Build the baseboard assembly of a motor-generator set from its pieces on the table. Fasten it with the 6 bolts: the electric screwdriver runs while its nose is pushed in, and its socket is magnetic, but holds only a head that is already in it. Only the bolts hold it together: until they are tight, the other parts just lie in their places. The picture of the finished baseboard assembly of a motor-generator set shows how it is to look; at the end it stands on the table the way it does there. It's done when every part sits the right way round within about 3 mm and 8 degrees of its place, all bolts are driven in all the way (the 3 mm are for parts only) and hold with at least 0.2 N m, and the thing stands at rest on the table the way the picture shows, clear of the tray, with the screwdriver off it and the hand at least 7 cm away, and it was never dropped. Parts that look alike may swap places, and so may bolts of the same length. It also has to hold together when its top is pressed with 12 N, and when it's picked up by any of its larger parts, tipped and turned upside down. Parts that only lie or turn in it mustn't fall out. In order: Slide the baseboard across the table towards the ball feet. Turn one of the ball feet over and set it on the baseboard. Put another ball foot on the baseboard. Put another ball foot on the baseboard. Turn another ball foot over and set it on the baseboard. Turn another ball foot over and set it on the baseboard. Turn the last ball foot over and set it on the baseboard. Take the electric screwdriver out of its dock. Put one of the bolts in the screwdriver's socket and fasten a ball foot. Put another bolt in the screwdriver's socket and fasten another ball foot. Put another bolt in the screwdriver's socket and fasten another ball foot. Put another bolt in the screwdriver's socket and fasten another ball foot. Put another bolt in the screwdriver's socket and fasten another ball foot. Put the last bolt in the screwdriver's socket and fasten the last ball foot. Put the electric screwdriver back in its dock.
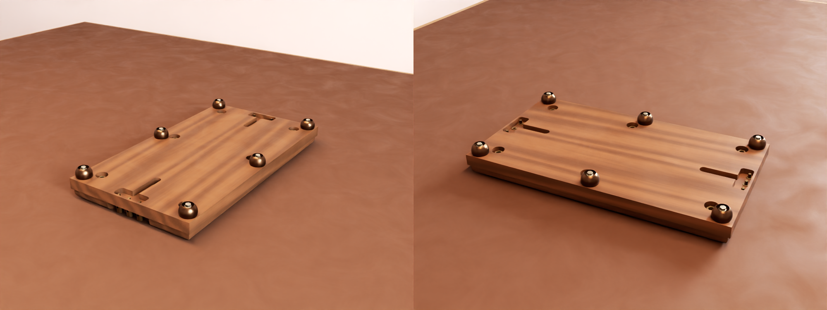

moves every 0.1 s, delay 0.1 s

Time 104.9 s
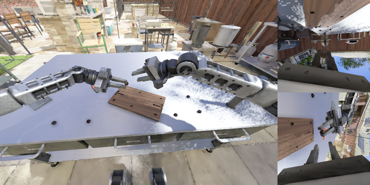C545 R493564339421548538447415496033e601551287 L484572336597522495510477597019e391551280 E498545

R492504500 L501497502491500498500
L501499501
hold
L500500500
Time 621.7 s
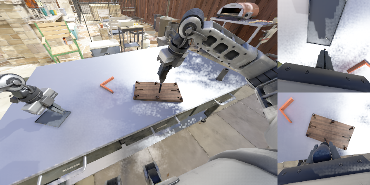C546 R528565348485595529589500546034e597541305 L402603318526595514527479594002e375528243 E482545

L528490503519526493500
L528490504521525495500
R496497499 L529491505523524496500
R491495497 L530492504523523496500
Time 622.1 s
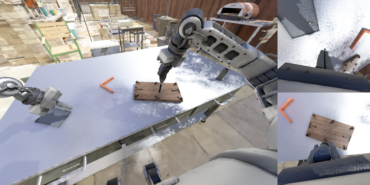C546 R528565348485595529589500546034e597541305 L413599320541588526554454571002e373531239 E482545

R482490494 L529492503523523497500
R473485491e479493516 L529492504524523497500
R466481487e475481518 L528493504525522497500
R460479484e471474519 L528494503526521498500
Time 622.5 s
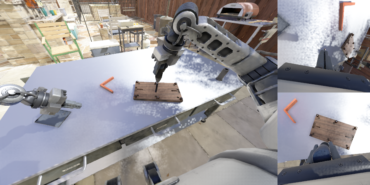C546 R519560344485595529589500546034e588537312 L428595322559571538569431522002e373537235 E482545

R458479484500499500500e468472517 L529494502526521498500e502517499
R457481484e466472515 L530494501527520498500
R457482485e465472512 L529495502528519498500
R457485485e464474509 L527497501528519498500
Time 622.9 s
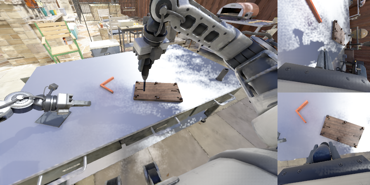C546 R500552338485595529588499547034e573525319 L441593323574553543566430472002e374547235 E482545

R457488485e463475505 L526497502529516499500
R457492484 L527496501531513500500
R456494484500499501500 L527495501532510500500
R455495485 L526495502532508500500
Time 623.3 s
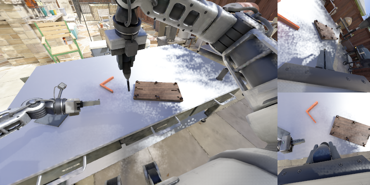C546 R483546332486595529588499547034e560517320 L451590323583535543555448435002e377556235 E482545

R460499486 L524496502532507500500
R468504487 L522497502531505500500
R481509492 L518498501525503500500
R493512497 L512499500517501500500
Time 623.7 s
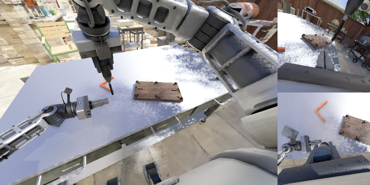C546 R465547325485595528588500548034e542515320 L463588324589510545546489412002e387574234 E482545

R499508499 L507499500509500500500
hold
R500499500 L500499499
hold
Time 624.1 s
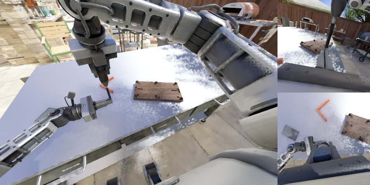C546 R464550325484595529588500548034e541516320 L465588324589505546546500411002e388577233 E482545

hold
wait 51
R500500501
R500501501
hold
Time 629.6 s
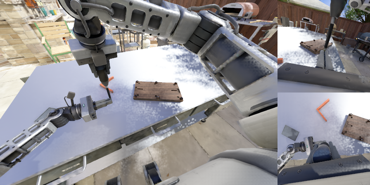C546 R464551325484595528588500548034e541516320 L465588324589505546546500411002e388576233 E482545

hold
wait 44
R501501500
R501502500
R500503500
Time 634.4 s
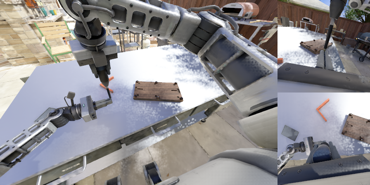C546 R464551325484595529588500548034e542517320 L465588324589505546546500411002e388576233 E482545

R500503499
R500503499
R501502499
R501503500
